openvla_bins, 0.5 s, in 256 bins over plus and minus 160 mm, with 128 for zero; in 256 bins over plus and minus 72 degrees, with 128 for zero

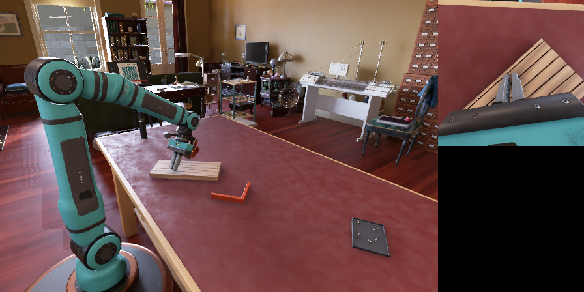R -203 97 1156, -28 96 -2, -81 -23 54, 6. Base. Camera 578, 0 -92 -38

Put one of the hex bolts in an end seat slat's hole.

128 130 128 128 128 128 12 128 128 128
